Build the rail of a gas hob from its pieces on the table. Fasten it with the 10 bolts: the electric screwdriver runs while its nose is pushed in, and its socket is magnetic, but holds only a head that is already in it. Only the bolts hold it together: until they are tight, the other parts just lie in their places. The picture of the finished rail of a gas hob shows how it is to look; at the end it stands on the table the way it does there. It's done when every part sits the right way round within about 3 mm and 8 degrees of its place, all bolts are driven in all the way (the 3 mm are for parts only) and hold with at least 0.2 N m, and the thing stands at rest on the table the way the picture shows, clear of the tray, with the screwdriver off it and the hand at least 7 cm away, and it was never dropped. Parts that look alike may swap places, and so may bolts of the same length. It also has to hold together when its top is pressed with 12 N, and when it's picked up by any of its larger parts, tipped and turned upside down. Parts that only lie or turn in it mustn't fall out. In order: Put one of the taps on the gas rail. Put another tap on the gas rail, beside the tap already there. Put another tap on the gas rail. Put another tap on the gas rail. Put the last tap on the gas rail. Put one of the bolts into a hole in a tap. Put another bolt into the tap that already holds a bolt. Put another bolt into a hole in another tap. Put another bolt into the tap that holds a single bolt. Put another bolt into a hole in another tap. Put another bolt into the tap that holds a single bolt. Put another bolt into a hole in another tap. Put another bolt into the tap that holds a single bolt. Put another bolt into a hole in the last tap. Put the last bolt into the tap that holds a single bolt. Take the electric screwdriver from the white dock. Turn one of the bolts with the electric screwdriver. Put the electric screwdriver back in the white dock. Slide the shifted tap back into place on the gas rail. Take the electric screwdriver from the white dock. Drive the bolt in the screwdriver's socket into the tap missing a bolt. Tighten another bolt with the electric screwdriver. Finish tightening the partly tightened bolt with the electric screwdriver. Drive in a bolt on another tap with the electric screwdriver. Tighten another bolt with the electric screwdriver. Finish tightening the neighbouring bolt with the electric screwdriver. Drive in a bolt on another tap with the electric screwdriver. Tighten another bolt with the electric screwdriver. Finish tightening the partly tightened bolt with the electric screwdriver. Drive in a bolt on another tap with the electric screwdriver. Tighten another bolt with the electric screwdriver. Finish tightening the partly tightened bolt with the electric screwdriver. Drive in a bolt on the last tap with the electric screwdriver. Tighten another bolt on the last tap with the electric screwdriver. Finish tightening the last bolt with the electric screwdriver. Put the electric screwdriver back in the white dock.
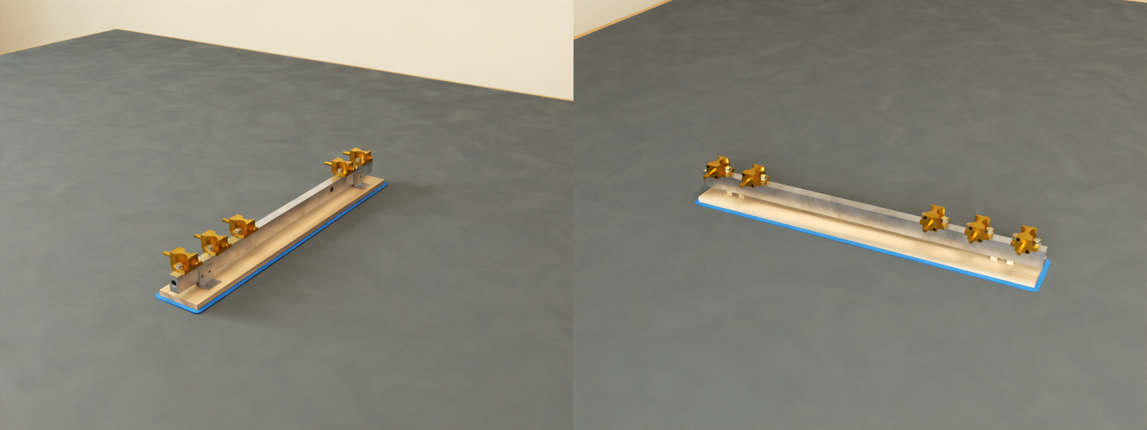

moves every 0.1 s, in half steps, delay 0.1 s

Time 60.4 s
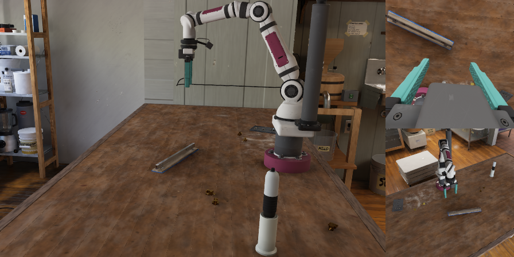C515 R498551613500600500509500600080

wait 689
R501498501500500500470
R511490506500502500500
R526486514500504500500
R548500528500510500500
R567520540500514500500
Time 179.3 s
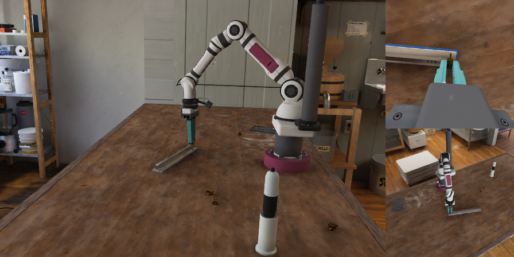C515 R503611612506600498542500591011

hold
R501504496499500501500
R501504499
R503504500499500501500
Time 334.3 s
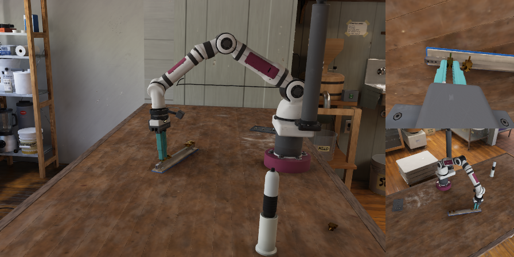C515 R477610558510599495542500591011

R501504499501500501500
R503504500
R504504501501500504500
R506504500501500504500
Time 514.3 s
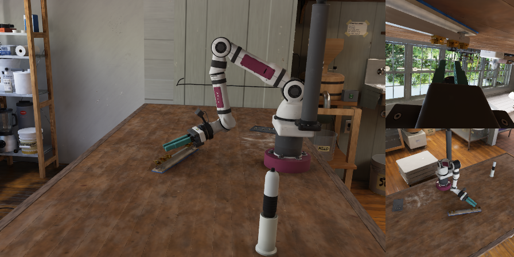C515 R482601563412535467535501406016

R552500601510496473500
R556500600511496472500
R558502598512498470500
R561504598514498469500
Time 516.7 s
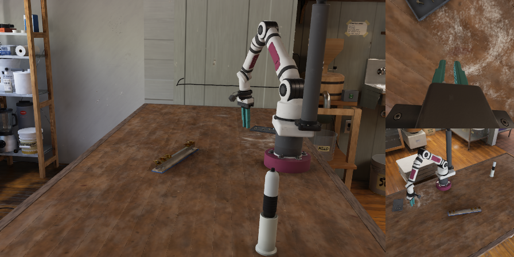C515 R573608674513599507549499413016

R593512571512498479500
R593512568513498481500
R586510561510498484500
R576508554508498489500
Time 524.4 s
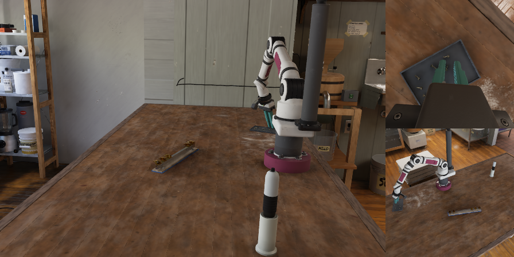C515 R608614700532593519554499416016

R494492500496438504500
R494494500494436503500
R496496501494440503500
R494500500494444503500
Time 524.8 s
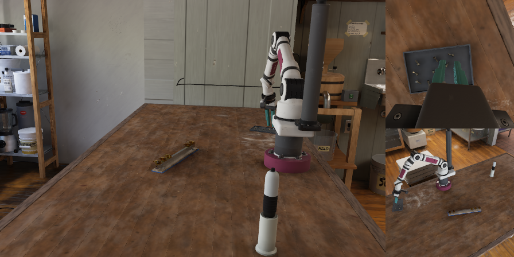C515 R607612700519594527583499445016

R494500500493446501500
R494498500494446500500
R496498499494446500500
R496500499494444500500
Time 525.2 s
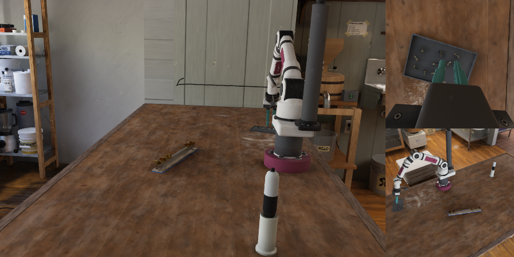C515 R605612700506596528598499481016

R496502496493440499500
R496500496493434499500
R496500496491432497500
R496500496493430496500
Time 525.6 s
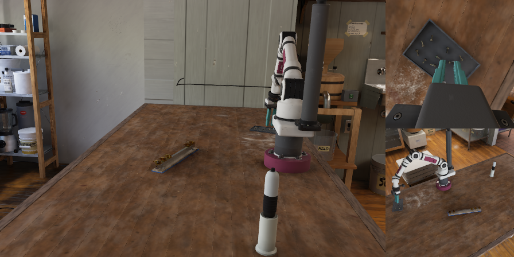C515 R604612700495597524597499525016

R496502496493428496500
R497502494494426494500
R499500496494426494500
R499502496496428493500
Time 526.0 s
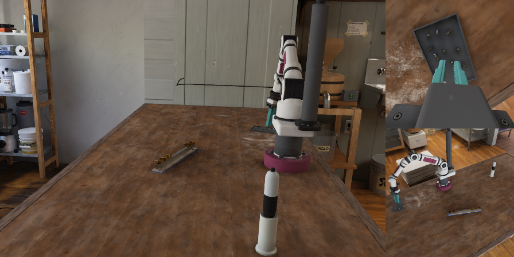C515 R603612699487598514572499570016

R499502496496428493500
R500502494497428492500
R501502496500428492500
R501502496500428492500
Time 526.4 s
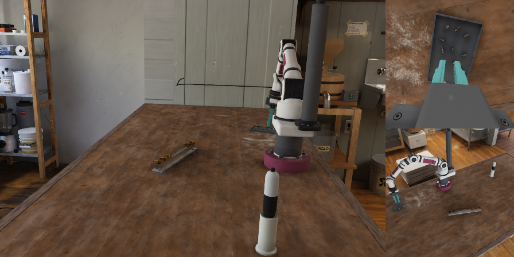C515 R602612698487599504527500596016

R500502497500428492500
R500502497500428492500
R500504497501428493500
R500504500504428493500
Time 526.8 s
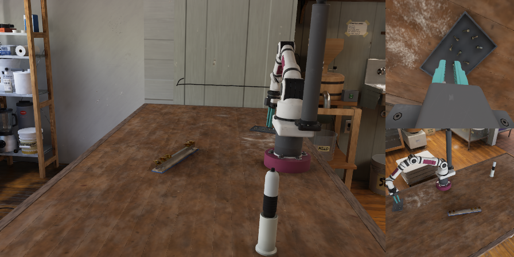C515 R602613697493600498475500597016

R500504500504428493500
R499506499504434493500
R500510497504444496500
R500510500503462497500
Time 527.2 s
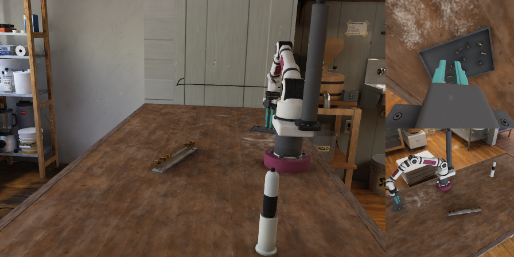C515 R602614697498600499430500572016

R500506500501482499500
hold
hold
hold
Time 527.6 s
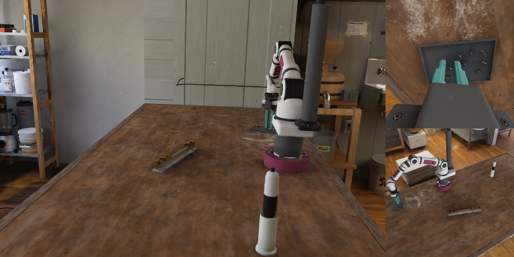C515 R602615696500600500419500558016

hold
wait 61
R500496500500514500500
R499488501497536503500
R499486501496556504500
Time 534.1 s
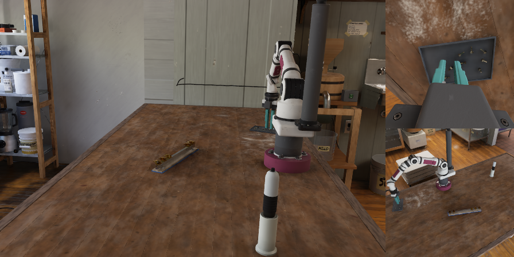C515 R602614696499600500423500564016

R500490503496570507500
R500494503496574507500
R499498501496576507500
R497498503499574507500
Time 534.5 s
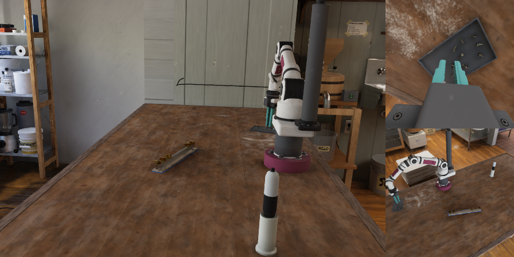C515 R602612697494600498464500593016

R500498503500574508500
R501498504500576508500
R499498504500576508500
R497498506501576507500
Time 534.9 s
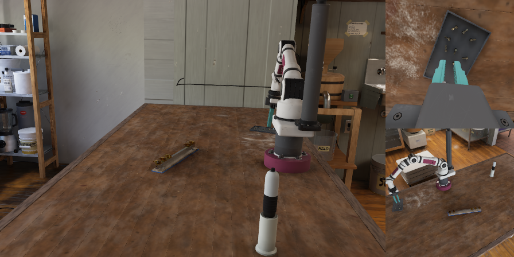C515 R602612698489599503518499598016

R500498506504576507500
R503500506504574507500
R503500506504574507500
R501500504506576506500
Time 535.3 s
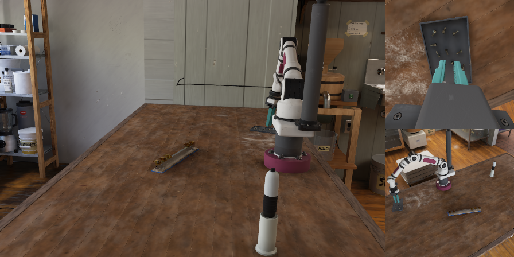C515 R603612699488599512567499575016

R503498506507576504500
R503500506507574504500
R503500506507572504500
R501500504506570503500
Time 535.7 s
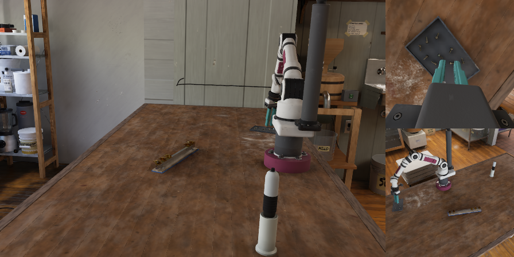C515 R603612700494597522596499529016

R504500504507568501500
R506500503506564500500
R506500503506560500500
R504502501506560500500
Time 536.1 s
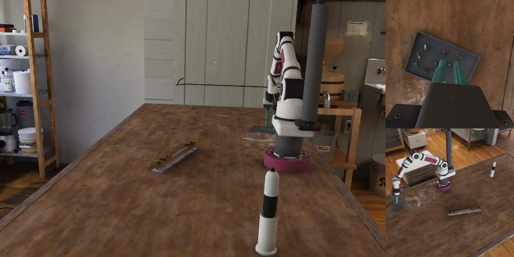C515 R605612701506596526598499481016

R503502500507560499500
R506502500506564497500
R506502500506570497500
R506502500504574496500
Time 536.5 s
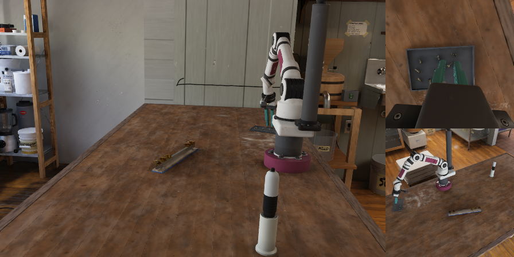C515 R606612701519595525580499440016

R504504499506576494500
R504506499506570494500
R504510499503560494500
R503508497501540496500
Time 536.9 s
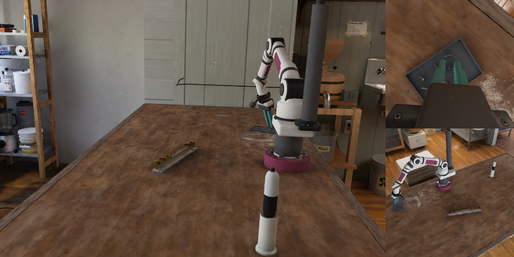C515 R607613700534593514540499408016

R501504499501518499500
hold
hold
hold
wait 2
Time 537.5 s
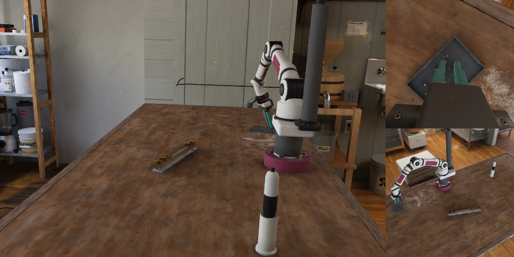C515 R607614700536593510528500404016

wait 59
R500500500500500500494
R500504500
R499510499
R499512499
R499510501
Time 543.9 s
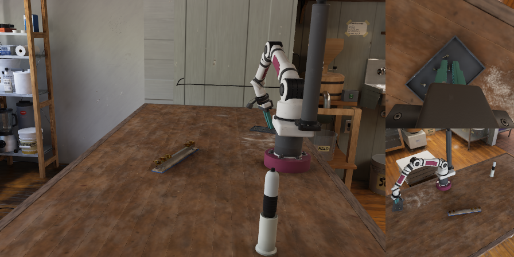C515 R607615700536593510528499404009

R499508501500498500500
R499506501
hold
hold
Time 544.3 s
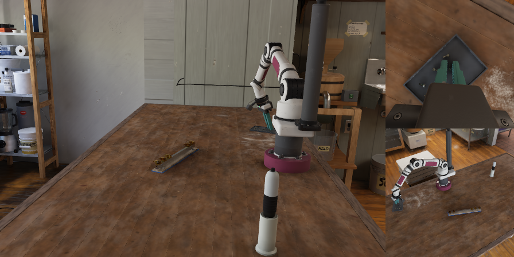C515 R607617700536593510528499404009

R500500500500500500491
hold
hold
hold
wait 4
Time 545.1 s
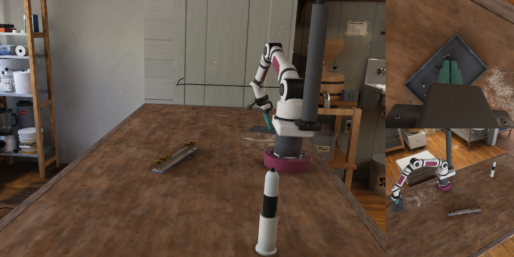C515 R607617700536593510528499404002

hold
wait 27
R500500500500500500514
R500500500500500500510
hold
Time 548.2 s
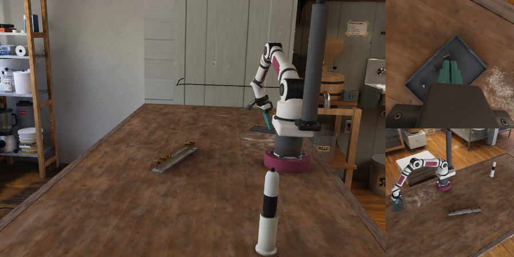C515 R607617700536593510528499404004

hold
hold
R499500499497500506500
R494498497496500513500
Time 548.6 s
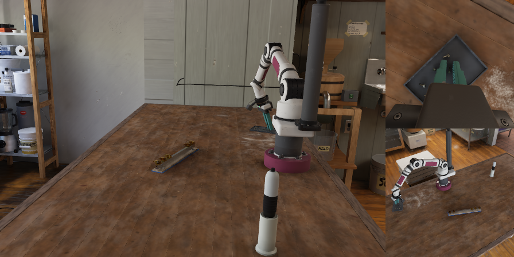C515 R606617700536593510528499404012

R491498497495500520500
R486500497492500526500
R486502497492500528500
R486502497492500528500
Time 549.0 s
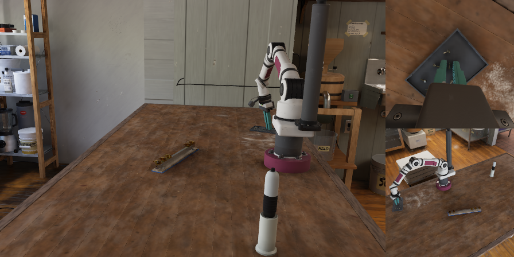C515 R604617700521598505528499404012

R489502497493500524500
R489502494495500520500
R493504496496500513500
R497506500
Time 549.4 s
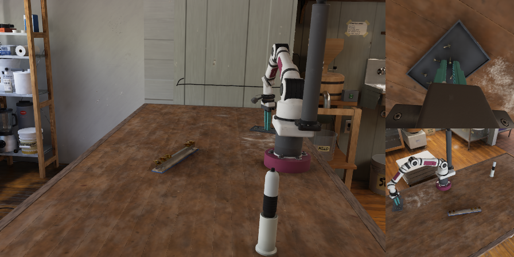C515 R602617699505600501529500404012

hold
hold
hold
hold
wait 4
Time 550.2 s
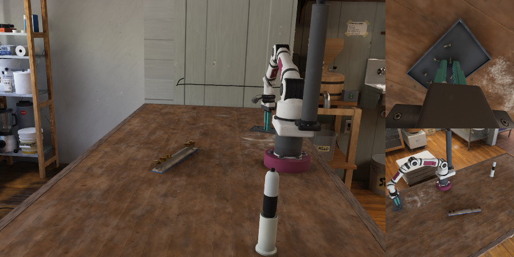C515 R602618699504600500529499404011

hold
R500504500500500500495
hold
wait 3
R501502499500502500497
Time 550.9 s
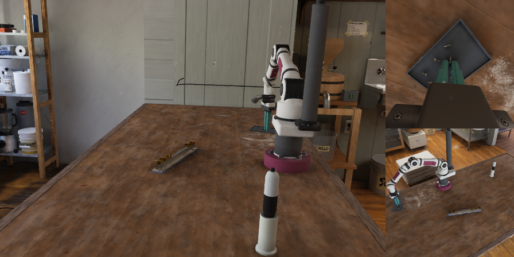C515 R602618699503600501529500404006

hold
hold
hold
hold
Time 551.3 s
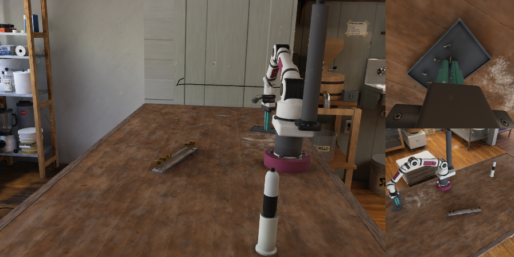C515 R602618699503600501528500404006

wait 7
R500498500
R500494500
R500492500
R491486492
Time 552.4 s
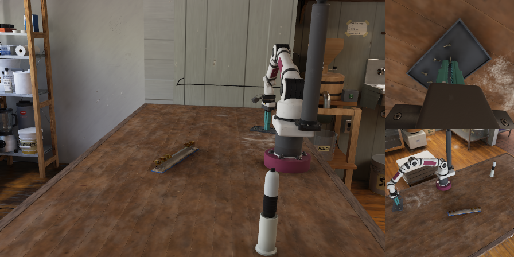C515 R602617699503600501528500404006

R474474478
R449470461499498504500
R427472446496498510500
R414476436495498514500
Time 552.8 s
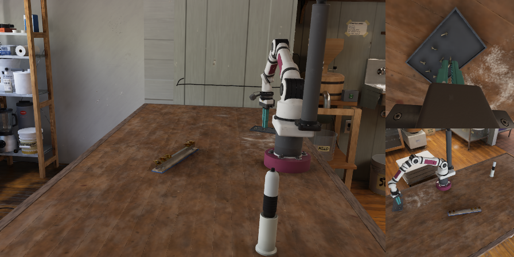C515 R596613695502600501529500404006

R407480432493498516500
R406482430493498518500
R407484429492498520500
R409486425490498521500
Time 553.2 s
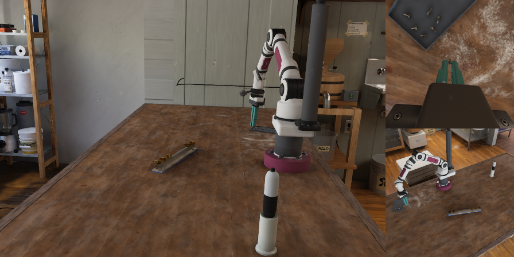C515 R575608679490600498530501405006

R409490419492496523500
R413490415490496524500
R416490412489498526500
R417488408489498526500
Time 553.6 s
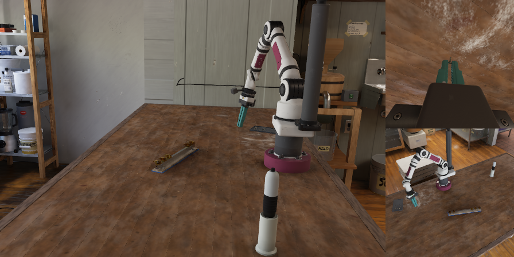C515 R559606665478597493532500405006

R418488406490496527500
R420490405489496528500
R421492406488496530500
R424492406486496531500
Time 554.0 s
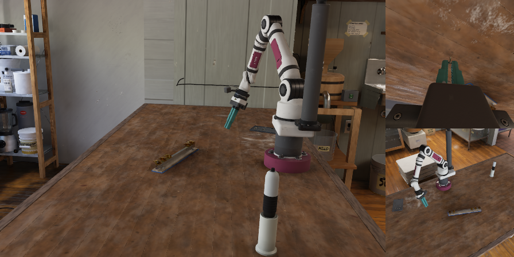C515 R542604646461591487533500406006

R427492406486496531500
R427490406486496531500
R427490403486494531500
R428492405488494533500
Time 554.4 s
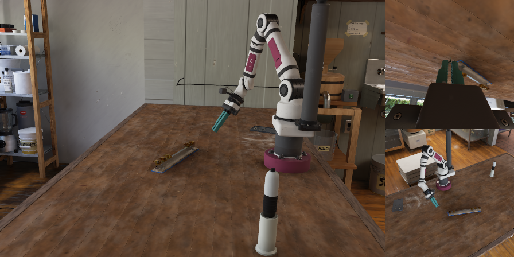C515 R526602627443580478536500407006

R427496406486496534500
R428498405486496531500
R430496403486496531500
R432494403488496530500
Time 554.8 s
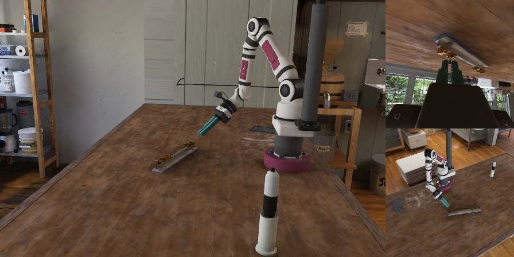C515 R511602607429563470538500408006

R434498402486496528500
R435502400488496527500
R435504403489496526500
R439502402489496526500
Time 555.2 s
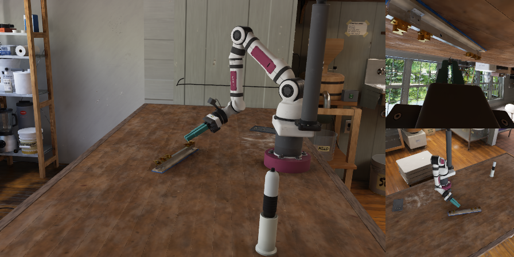C515 R497602587419546464540500409006

R444500400489498523500
R449502400490498518500
R452504403492498517500
R459508416495498514500
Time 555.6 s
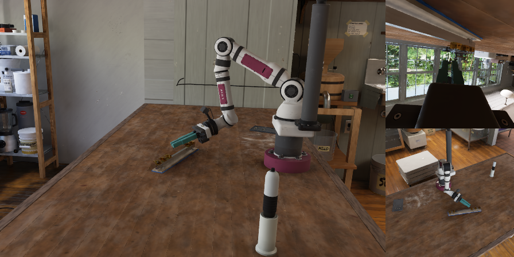C515 R484602567414531460542500409006

R467510431
R474512449499500504500
R478512465
R486510480499500501500
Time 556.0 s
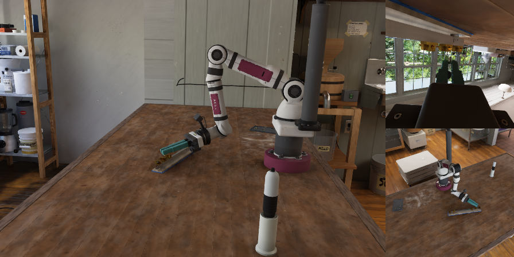C515 R477604552412524459542501409006

hold
hold
hold
hold
hold
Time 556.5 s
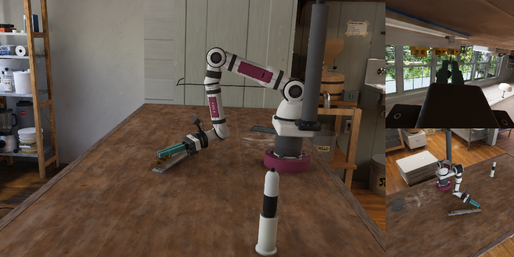C515 R475606550412524459542501409006

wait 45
R500506500501498499500
R500512500
R500512500501498499500
R501508499
R501504499501500499500
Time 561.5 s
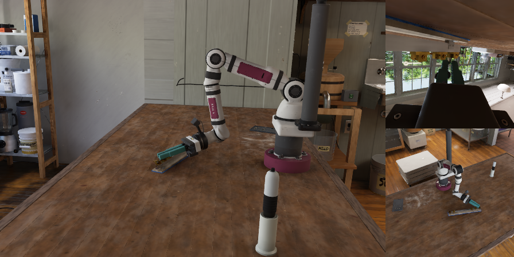C515 R475607550413525458544501410006

hold
hold
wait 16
R499500501
hold
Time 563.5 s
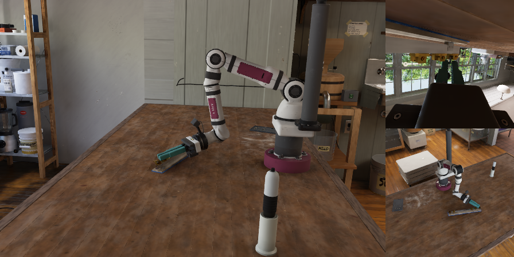C515 R475608550413525458544501410006

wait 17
R500500500500500500505
R500500500500500500503
hold
hold
